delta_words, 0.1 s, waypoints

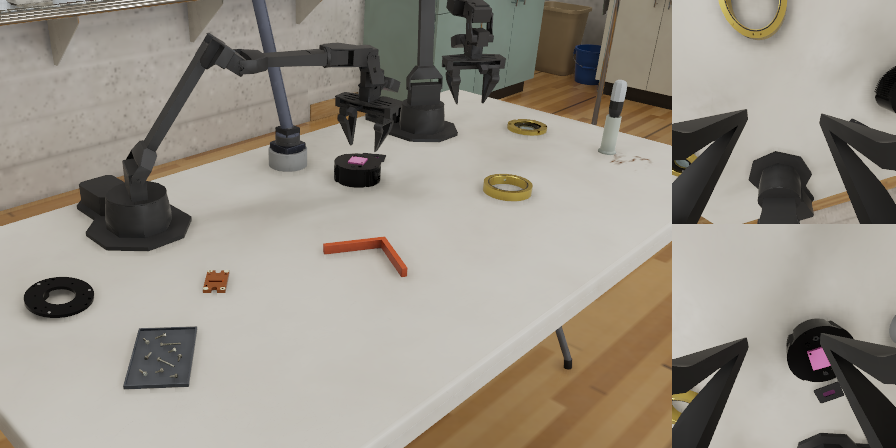R 77 576 1560, 0 100 0, -81 0 59, 66. L 339 512 1714, -1 100 2, -98 -1 -21, 66. Camera 703, 1 45 89, 100 -2 0

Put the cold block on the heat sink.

R right 6 near 70 cw 15 L near 1 ccw 1
